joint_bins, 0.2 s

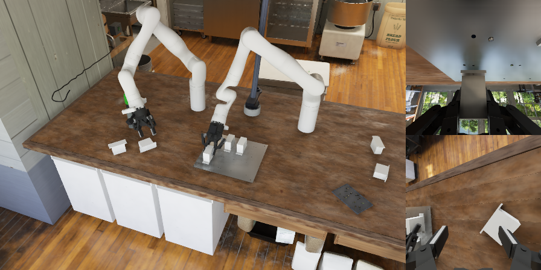R joints -38 37 -12 106 -34 41 47, 520 -424 109, 26 41 -87, -9 -89 -44, 85. L joints 77 54 14 105 91 37 27, 479 -97 55, 80 -2 -60, 2 100 0, 32. Camera 1689 368 1190, -72 -30 -62, -36 93 -3

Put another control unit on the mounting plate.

136 127 138 127 126 130 102 255 128 128 128 128 128 128 128 67
